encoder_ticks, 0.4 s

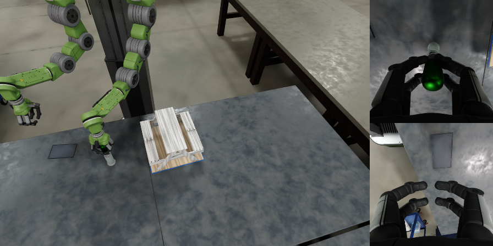R joints 28 -12 73 49 125 141 97, 462 -401 988, 0 0 -100, 100 0 0, 13, tips 18 -14 131, 18 14 130, -18 15 131, -18 -14 131. L joints -22 32 15 49 40 -115 -30, 593 -20 901, 3 -6 -100, 0 100 -6, 10, tips 23 13 143, 18 -13 143, -18 -6 141, -18 10 142. Torso joints 801. Base. Camera 1208 404 1909, -62 1 -78, 0 100 0
2364,1911,2878,2604,3469,3656,3154,13,18,-14,131,18,14,130,-18,15,131,-18,-14,131,1800,2410,2221,2609,2507,744,1708,10,23,13,143,18,-13,143,-18,-6,141,-18,10,142,801,0,0,2048

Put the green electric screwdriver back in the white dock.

2363,1911,2878,2603,3468,3657,3154,13,18,-14,131,18,14,131,-18,15,131,-18,-14,131,1801,2409,2221,2611,2504,744,1706,36,17,28,148,18,-24,146,-18,-24,147,-18,30,148,801,0,0,2048
